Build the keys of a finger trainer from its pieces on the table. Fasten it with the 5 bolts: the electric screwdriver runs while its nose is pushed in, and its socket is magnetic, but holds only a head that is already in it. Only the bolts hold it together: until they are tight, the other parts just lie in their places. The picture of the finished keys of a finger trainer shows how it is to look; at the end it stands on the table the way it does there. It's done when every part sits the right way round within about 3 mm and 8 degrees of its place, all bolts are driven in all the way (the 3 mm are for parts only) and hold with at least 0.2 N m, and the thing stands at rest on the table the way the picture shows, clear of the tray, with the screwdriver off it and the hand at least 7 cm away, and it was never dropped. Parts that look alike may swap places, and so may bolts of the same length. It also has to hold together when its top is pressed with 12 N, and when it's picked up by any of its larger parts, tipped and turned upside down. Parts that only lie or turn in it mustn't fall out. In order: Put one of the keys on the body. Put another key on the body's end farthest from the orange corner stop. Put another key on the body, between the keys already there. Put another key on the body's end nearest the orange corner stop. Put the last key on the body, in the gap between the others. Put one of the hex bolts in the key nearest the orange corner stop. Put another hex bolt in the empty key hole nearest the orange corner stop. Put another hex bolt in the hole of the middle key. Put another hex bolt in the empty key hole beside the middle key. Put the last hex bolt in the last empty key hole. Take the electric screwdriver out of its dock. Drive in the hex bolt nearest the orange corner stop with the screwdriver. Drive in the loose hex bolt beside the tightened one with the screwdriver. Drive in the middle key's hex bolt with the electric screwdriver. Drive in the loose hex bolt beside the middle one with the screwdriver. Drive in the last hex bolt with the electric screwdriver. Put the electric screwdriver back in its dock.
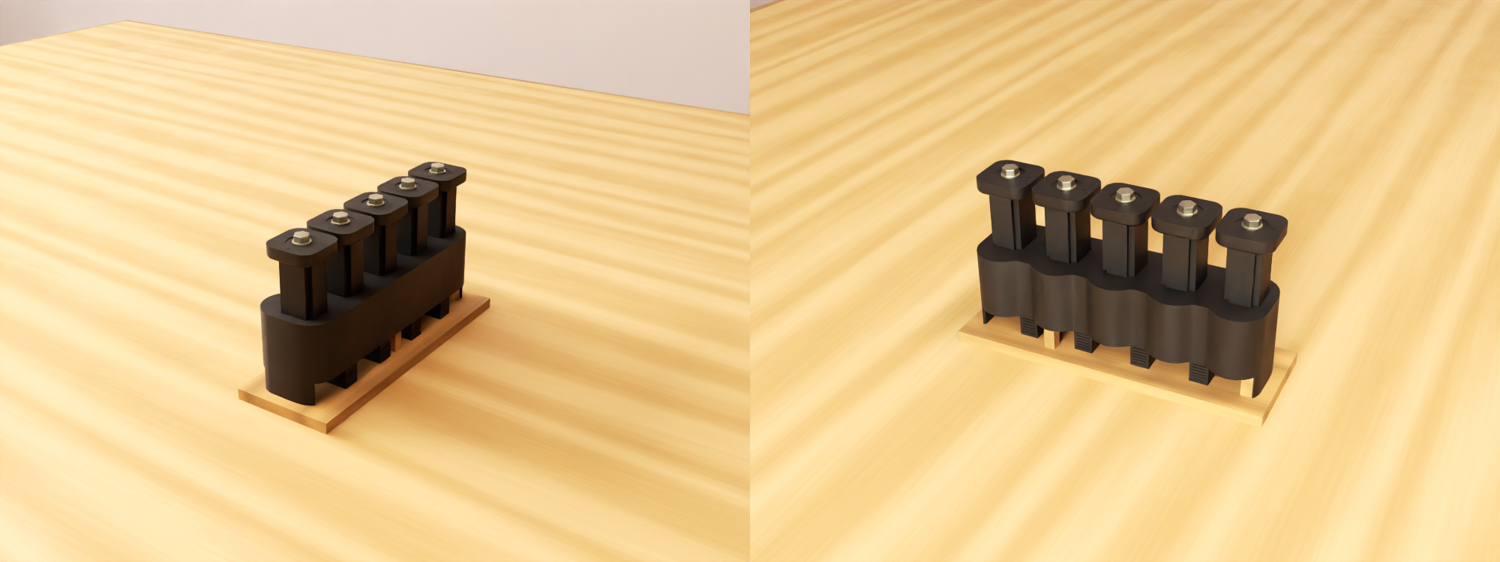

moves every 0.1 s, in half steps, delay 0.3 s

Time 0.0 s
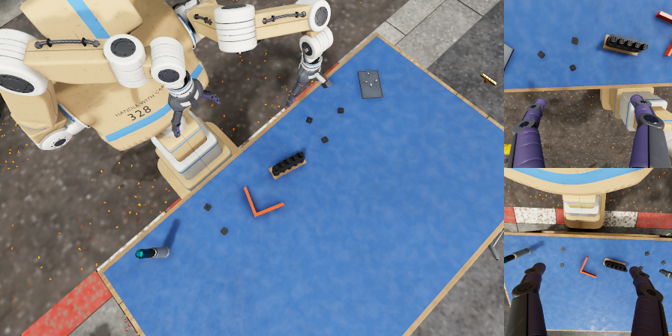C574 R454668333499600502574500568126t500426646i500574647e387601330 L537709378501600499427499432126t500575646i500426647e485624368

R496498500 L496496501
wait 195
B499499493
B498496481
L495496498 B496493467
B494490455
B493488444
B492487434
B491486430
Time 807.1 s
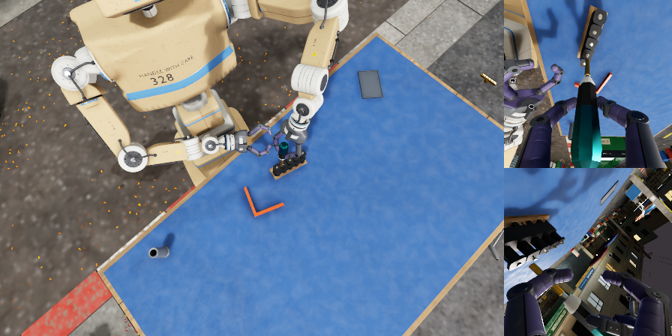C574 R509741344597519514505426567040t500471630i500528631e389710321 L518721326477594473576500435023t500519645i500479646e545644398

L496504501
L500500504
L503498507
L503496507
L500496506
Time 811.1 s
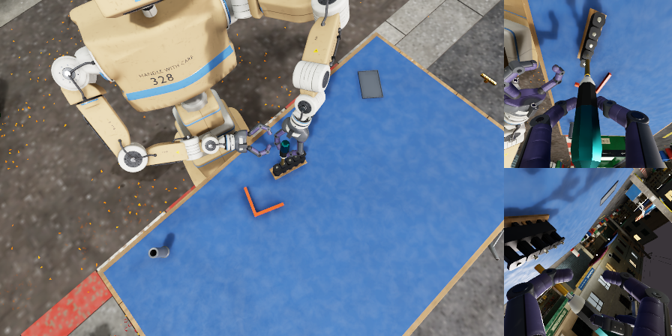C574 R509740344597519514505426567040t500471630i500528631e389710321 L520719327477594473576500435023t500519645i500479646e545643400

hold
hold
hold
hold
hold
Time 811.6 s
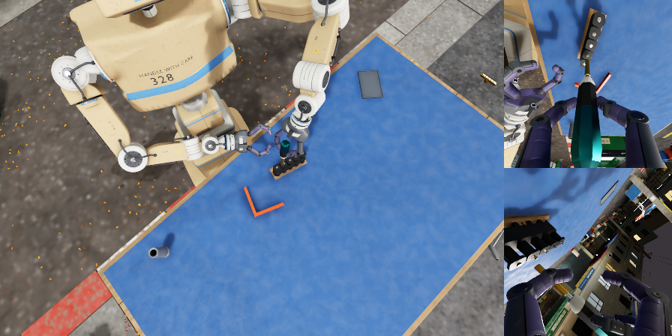C574 R509741344597519514505426567040t500471630i500528631e389710321 L520719327477594473576500435023t500519645i500479646e545643400

hold
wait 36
L503498503
L510500504
L512500504
L514500503
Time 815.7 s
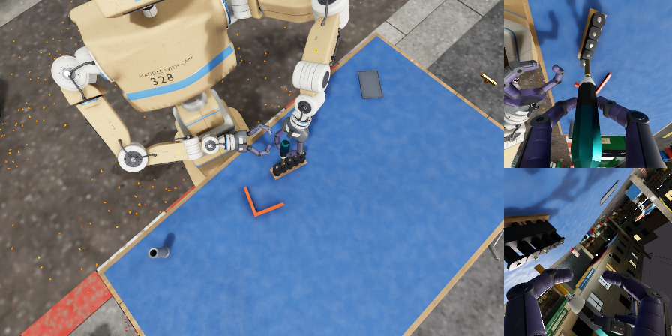C574 R509741344597519514505426567040t500471630i500528631e389710321 L520719327477594473576500435023t500519645i500479646e545643400

L514502503
L513502506499500498500
L506504504
L499508503
L496508501
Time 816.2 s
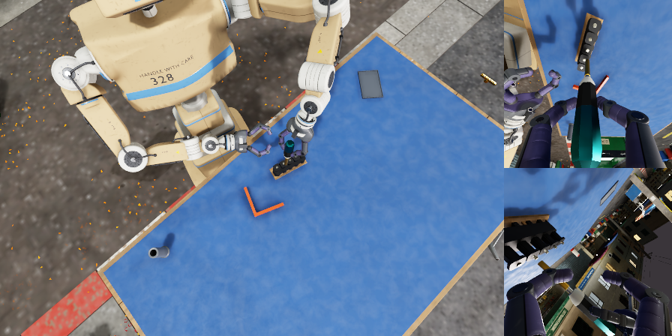C574 R509740344597519514505426567040t500471630i500528631e389710321 L524721328477594473576500435023t500519645i500479646e546644401

L496502501
L494500502
L491498504
L491494504
L493494503
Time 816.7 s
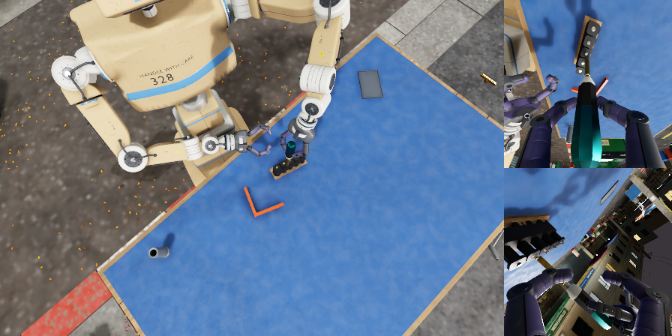C574 R509741344597519514505426567040t500471630i500528631e389710321 L525723328478594473576500435023t500519645i500479646e547645401

L494494502
L494496502
L496494501
L496492501
L499486503
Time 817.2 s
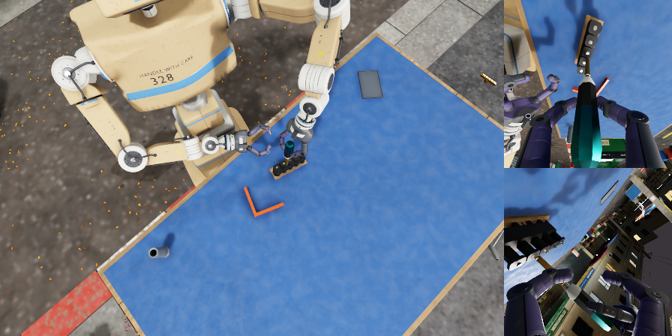C574 R509741344597519514505426567040t500471630i500528631e389710321 L524724328478594473576499435023t500519645i500479646e547645401

L499482503
L492480501
L482480498
L477484496
L477488496
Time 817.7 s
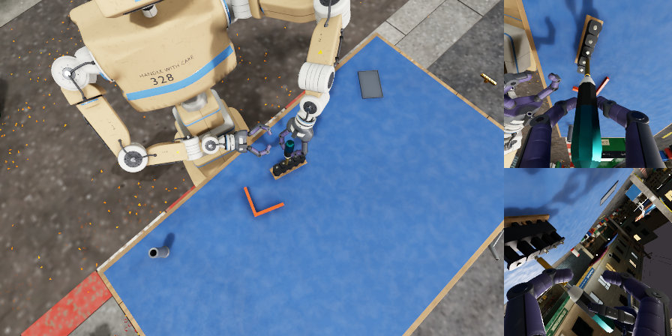C574 R509740344597519514505426567040t500471630i500528631e389710321 L524722328478594473576499435023t500519645i500479646e547645401

L484492498
hold
hold
hold
hold
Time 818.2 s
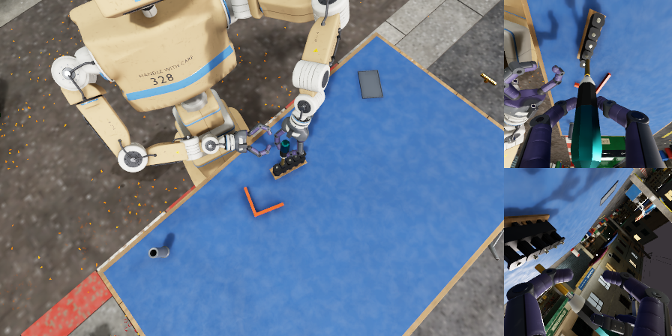C574 R509740344597519514505426567040t500471630i500528631e389710321 L520719327478594473576499435023t500519645i500479646e545643400

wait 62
L500494506
L502496510
L504504511
L504510509
L500508506
L497504503
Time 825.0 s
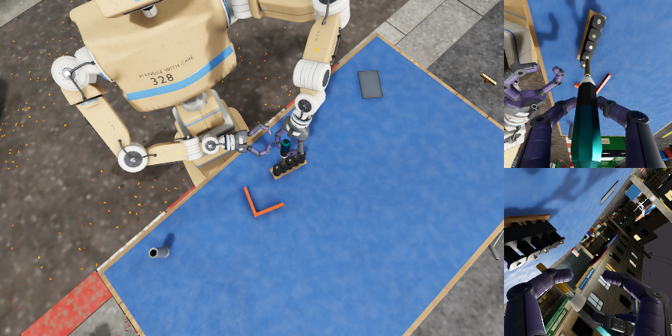C574 R509741344597519514505426567040t500471630i500528631e389710321 L520719328478594473576499435023t500519645i500479646e546643401

L496500501e495496493
L496498501
hold
hold
hold
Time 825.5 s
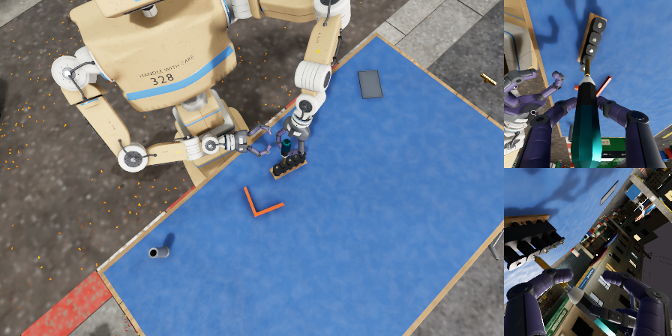C574 R509740344597519514505426567040t500471630i500528631e389710321 L521722329478594473576500435023t500519645i500479646e547644401

hold
hold
hold
hold
hold
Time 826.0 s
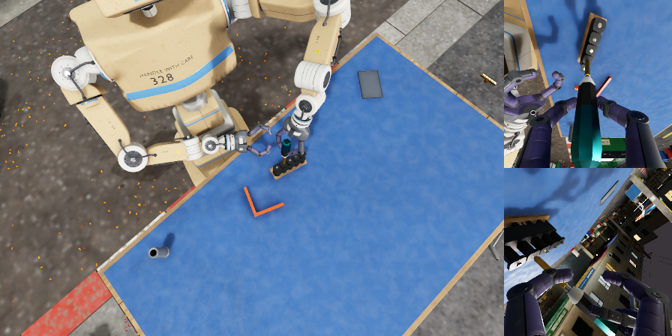C574 R509741344597519514505426567040t500471630i500528631e389710321 L521722329478594473576499435023t500519645i500479646e547644401

hold
hold
hold
hold
hold
hold
